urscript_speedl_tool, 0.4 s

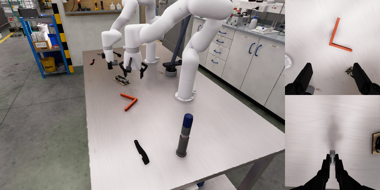R -280 584 1301, -1 100 -1, 42 -1 -91, 11. L -54 454 879, 0 100 0, -98 0 21, 89. Camera 645, 0 56 83, 100 0 0

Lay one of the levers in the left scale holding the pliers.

speedl(in_tool([0.001, -0.001, -0.021, 0.00, 0.00, 0.00]), a=5) # right
rq_move(255) # right
speedl(in_tool([0.000, 0.000, 0.000, 0.00, 0.00, 0.00]), a=5) # left
rq_move(0) # left
